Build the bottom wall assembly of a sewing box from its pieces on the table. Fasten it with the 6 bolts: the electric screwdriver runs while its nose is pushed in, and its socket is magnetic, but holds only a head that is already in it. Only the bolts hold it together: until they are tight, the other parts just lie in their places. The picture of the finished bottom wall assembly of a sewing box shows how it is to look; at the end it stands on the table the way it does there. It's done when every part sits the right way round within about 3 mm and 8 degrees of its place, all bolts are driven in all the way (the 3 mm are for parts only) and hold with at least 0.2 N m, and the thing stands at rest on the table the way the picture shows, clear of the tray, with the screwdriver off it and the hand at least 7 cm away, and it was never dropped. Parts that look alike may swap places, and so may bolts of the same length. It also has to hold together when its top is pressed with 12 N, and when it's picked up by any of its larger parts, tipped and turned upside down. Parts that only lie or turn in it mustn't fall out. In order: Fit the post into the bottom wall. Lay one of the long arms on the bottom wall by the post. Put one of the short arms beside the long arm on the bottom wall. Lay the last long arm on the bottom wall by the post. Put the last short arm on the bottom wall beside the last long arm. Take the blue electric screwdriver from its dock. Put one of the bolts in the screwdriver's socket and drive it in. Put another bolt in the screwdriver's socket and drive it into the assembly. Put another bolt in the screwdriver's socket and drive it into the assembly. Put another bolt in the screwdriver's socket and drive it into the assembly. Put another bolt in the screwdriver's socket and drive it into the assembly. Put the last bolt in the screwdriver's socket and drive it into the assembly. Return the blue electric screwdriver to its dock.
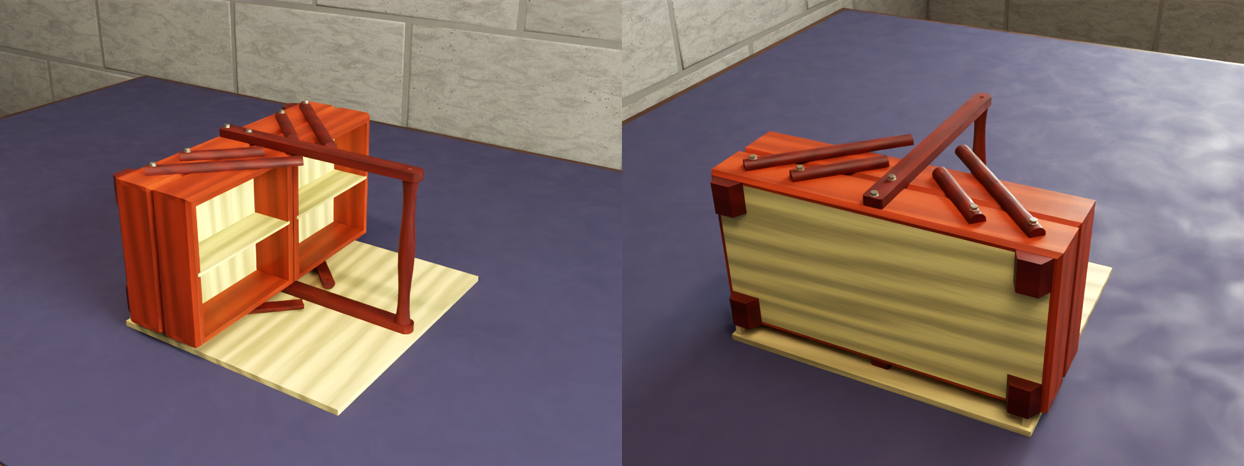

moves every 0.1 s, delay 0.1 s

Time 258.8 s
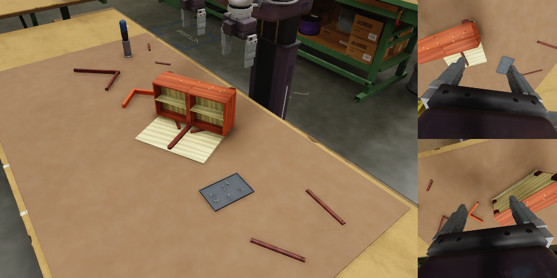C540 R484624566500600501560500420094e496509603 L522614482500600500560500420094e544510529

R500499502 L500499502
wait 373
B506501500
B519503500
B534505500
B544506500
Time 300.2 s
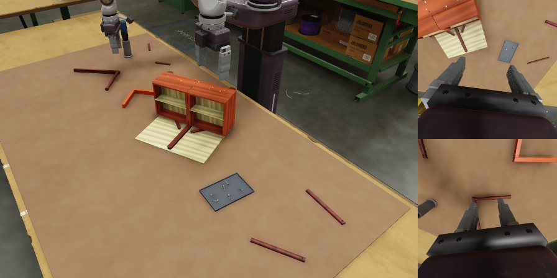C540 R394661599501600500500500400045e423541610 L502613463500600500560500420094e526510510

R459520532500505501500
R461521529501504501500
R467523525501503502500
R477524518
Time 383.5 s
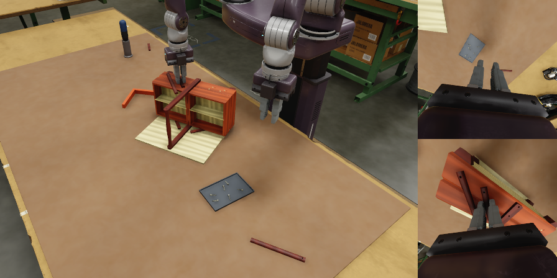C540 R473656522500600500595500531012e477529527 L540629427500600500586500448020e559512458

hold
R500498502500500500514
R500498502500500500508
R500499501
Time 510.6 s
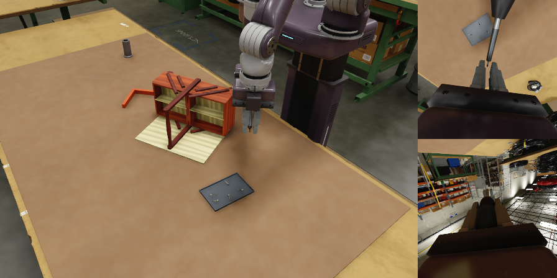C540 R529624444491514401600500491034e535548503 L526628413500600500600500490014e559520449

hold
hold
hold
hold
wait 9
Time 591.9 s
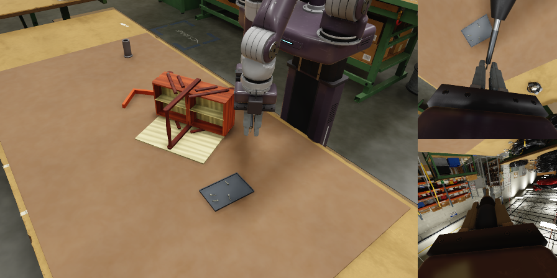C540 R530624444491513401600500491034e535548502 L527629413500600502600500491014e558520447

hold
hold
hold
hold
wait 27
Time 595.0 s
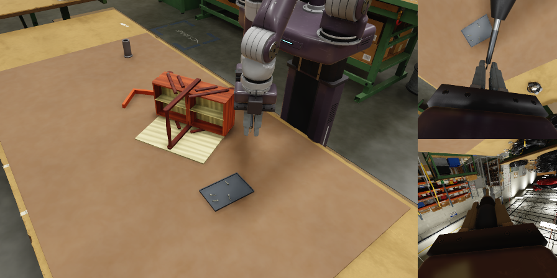C540 R530624444491513401600500491034e535548502 L527629413500600502600500491014e558520447

hold
hold
hold
hold
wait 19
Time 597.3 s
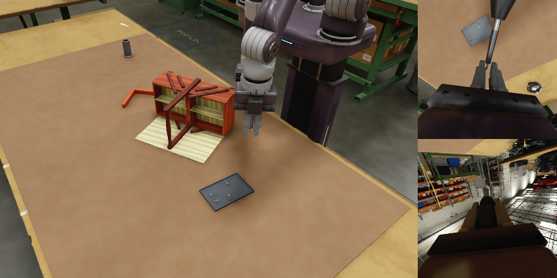C540 R530624444491513401600500491034e535548502 L527629413500600502600500491014e558520447

hold
hold
hold
hold
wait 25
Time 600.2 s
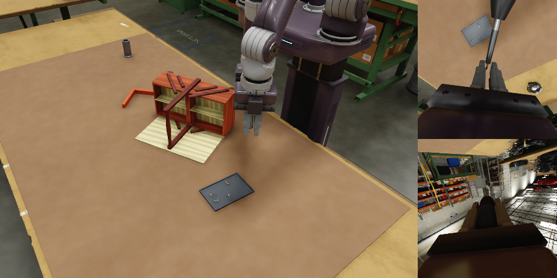C540 R530624444491513401600500491034e535548502 L527629413500600502600500491014e558520447

hold
hold
hold
hold
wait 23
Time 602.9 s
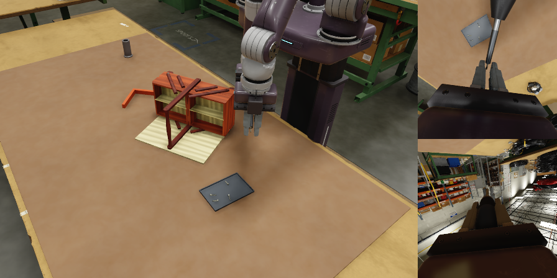C540 R530624444491513401600500491034e535548502 L527629413500600502600500491014e558520447

hold
hold
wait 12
L500499501
L500499496
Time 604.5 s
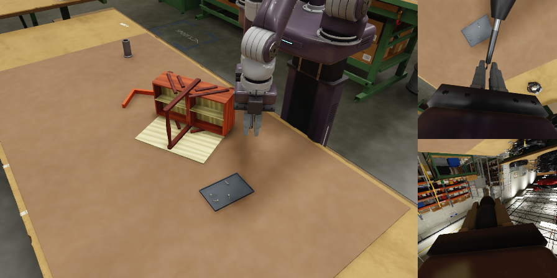C540 R530624444491513401600500491034e535548502 L527629413500600502600500491014e558520447

L500498490
L499497482
L497496476
R496498504501501500500 L496500477499496500500
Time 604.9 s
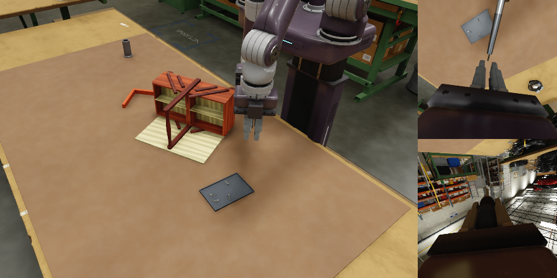C540 R530624444491513401600500491034e535548502 L527629407500600502600500491014e559522445

R490498509504503500500 L495507484499491500495
R478497518509505499500 L492517496499482500500
R467495526513508498500 L489527508499474500500
R460494532516511497500 L487533515499469499500
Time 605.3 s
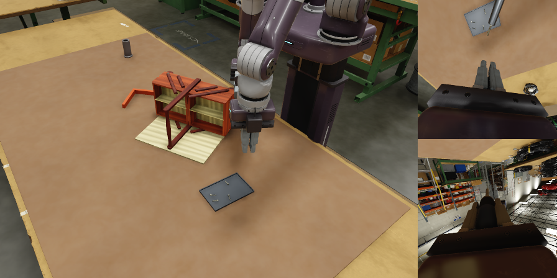C540 R521623450484526405599500484034e530539506 L523636402501600502599499516008e555530440

R457494534517513496500 L487533517499467500500
R457495535517513495500 L488533517499467500500
R458495535517514495500 L488533516499468500500
R459494537518514494500 L488534516499468500500
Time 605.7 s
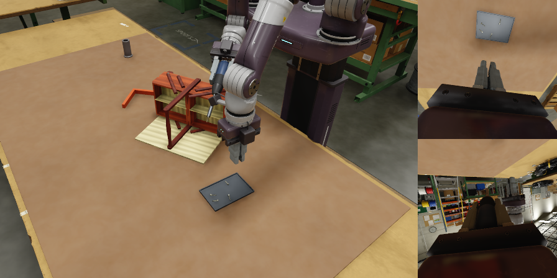C540 R503622465470551419594500465034e522523517 L518651408502600501580498560008e548540440

R460493540518514492500 L487535516499467501500
R463493542517515491500 L487534516499467501500
R466493544517515491500 L487533515499467501500
R471494545517515490500 L488533514499468501500
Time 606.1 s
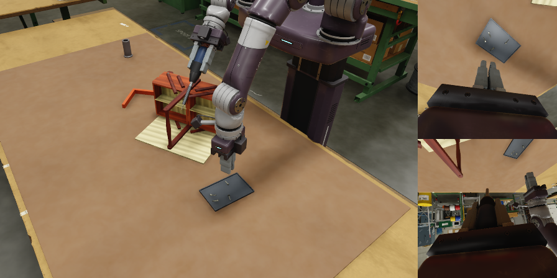C540 R489620480465572440586500449034e518513527 L512664413501600501548499587008e543549441

R475494546517515488500 L488533513499468501500
R479493549517515487500 L488533513499470501500
R481491551516515486500 L489534512499473501500
R484492552515516485500 L493530508500482501500
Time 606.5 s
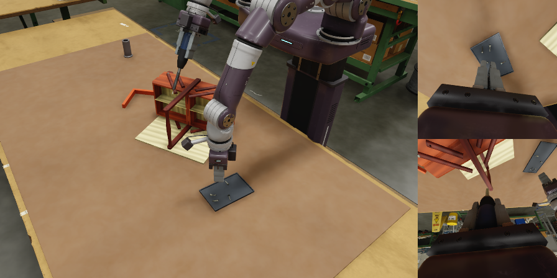C540 R478617502472591471571500430034e516503542 L507681419501600500500500600008e537565443

R486492554515517484500 L498524504500492501500
R487491554513517482500 L501514502
R488490554513517482500 L501505501
R491497541510514487500
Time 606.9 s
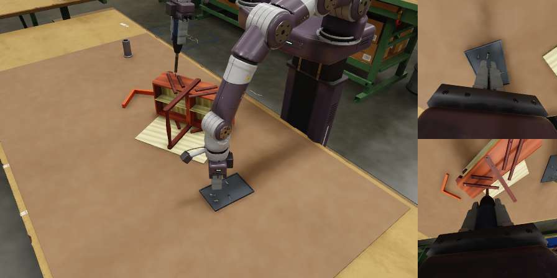C540 R472614524494600494552498415034e512501549 L506688420501600500493500600008e536572444

R493507526506509492500
R497513512503504496500
R500513504
R501508501
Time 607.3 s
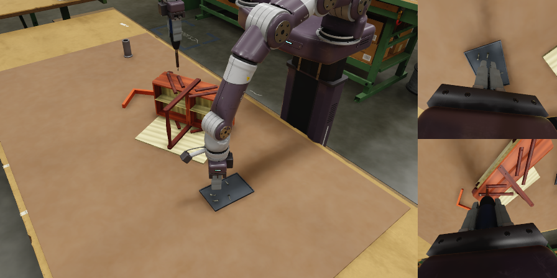C540 R470619531501600500545500411034e505504549 L506688420500600500493500600008e537572444

hold
hold
R502498500
hold
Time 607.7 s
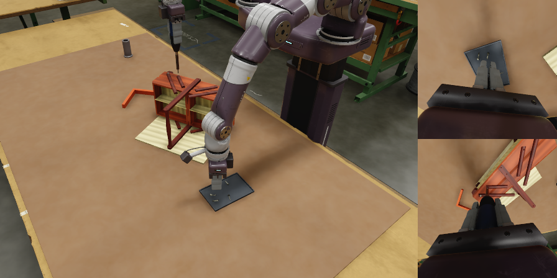C540 R470619531501600500545500411034e505504549 L506688420500600500493500600008e537572444

hold
hold
hold
hold
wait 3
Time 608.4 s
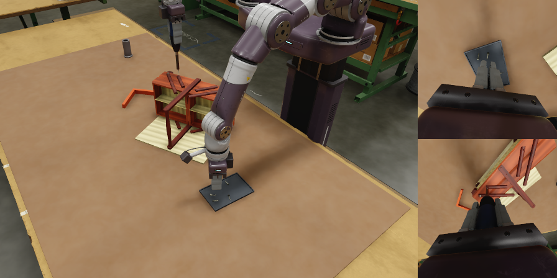C540 R470619531501600500545500411034e505504548 L506688420500600500493500600008e537572444

hold
hold
hold
hold
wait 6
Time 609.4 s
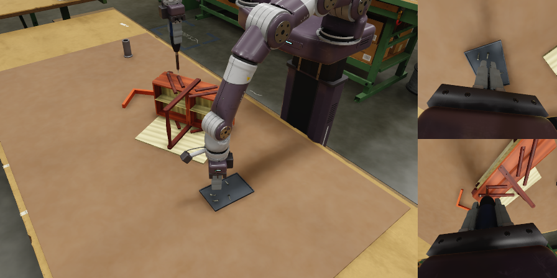C540 R470620531501600500545500411034e505504548 L506688420500600500493500600008e537572444

hold
hold
hold
hold
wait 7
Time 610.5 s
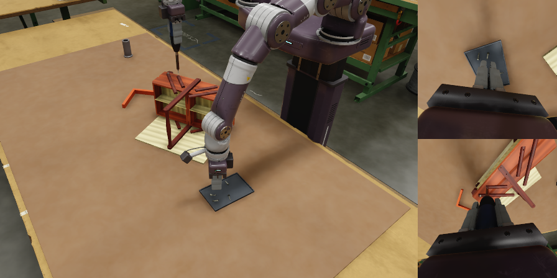C540 R470620531501600500545500411034e505504548 L506688420500600500493500600008e537572444

hold
hold
hold
hold
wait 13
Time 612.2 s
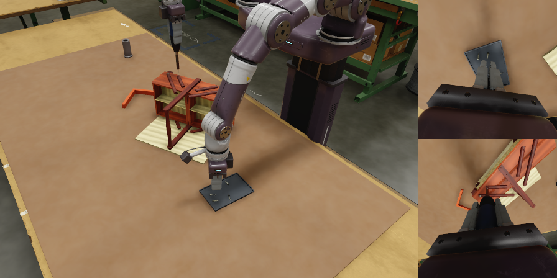C540 R470620531501600500545500411034e505504548 L506688420500600500493500600008e537572444

hold
hold
hold
hold
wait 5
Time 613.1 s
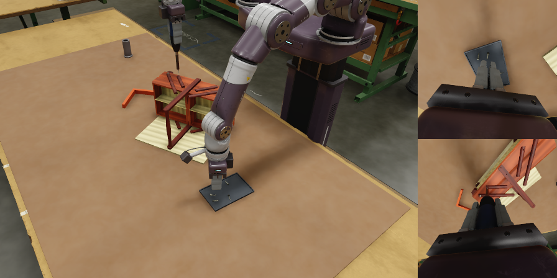C540 R470620531501600500545500411034e505504548 L506688420500600500493500600008e537572444

hold
hold
hold
hold
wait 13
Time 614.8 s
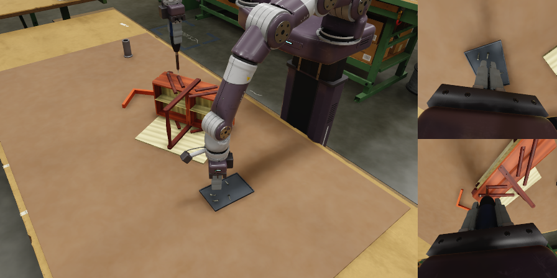C540 R470620531501600500545500411034e505504548 L506688420500600500493500600008e537572444

hold
hold
hold
hold
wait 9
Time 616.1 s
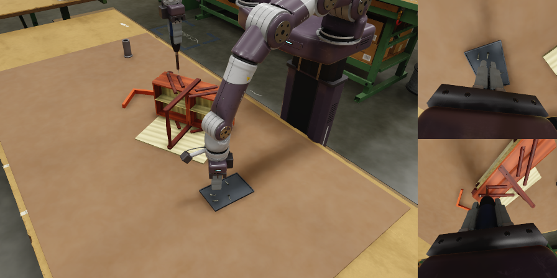C540 R470620531501600500545500411034e505504548 L506688420500600500493500600008e537572444

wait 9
R502500500
R503502498
R503503498
R502502500
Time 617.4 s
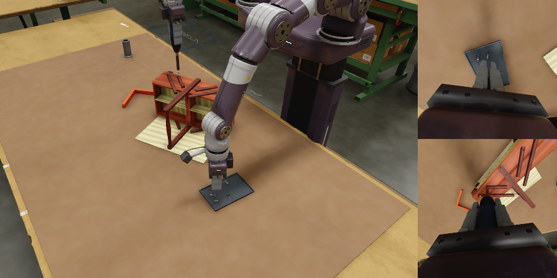C540 R470620530501600500545500411034e504505548 L506688420500600500493500600008e537572444

R501502501
R501503501
R501503500500500501500
R501502500
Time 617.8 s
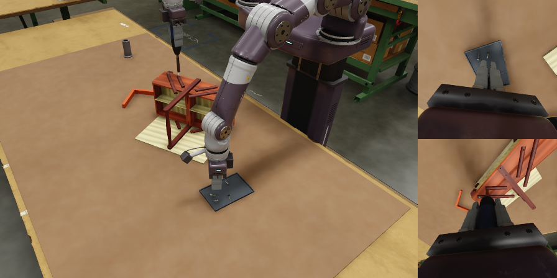C540 R471623530501600500545500411034e503506547 L506688420500600500493500600008e537572444

R501503500
hold
hold
hold
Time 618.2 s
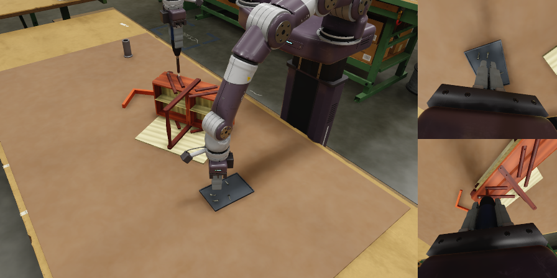C540 R471623530500600501545500411034e503506547 L506688420500600500493500600008e537572444

R501501501
R501500501
R502501501
R502502501
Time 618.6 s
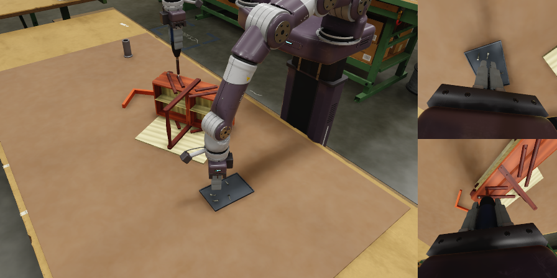C540 R470624530500600500545500411034e502507547 L506688420500600500493500600008e537572444

R501502501
R501503501
hold
hold
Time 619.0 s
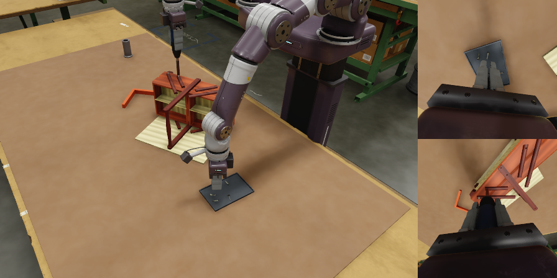C540 R470625530500600500545500411034e501507546 L506688420500600500493500600008e537572444

hold
R501502501
hold
hold
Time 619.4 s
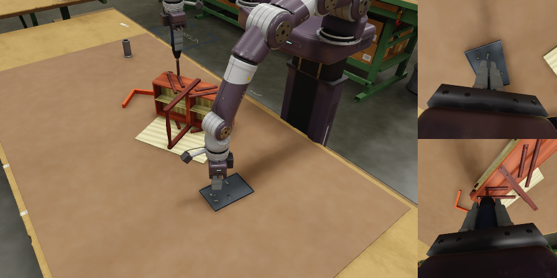C540 R470626530500600500545500411034e501508546 L506688420500600500493500600008e536572444

hold
hold
hold
R501502501
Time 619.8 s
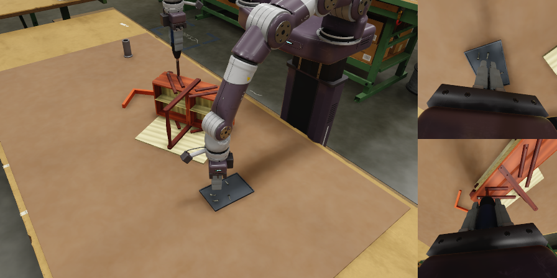C540 R470626530500600500545500411034e501508546 L506688420500600500493500600008e537572444

L501500501
L501504501500499500500
R501502501 L501509500500497500500
L500513500500496500500
